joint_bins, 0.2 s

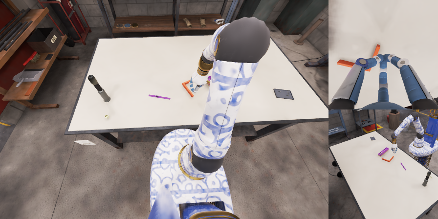R joints 4 24 -9 112 10 47 -128, 471 -66 91, -1 7 -100, -31 95 7, 0, tips 0 -7 147, 6 4 148, -6 4 148. Torso joints 455. Base. Camera 5 148 701, 48 -2 -88, -5 -100 0

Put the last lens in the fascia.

109 119 132 142 123 120 153 1 128 128 128 128 128 128 128 128 128 128 128 128 128
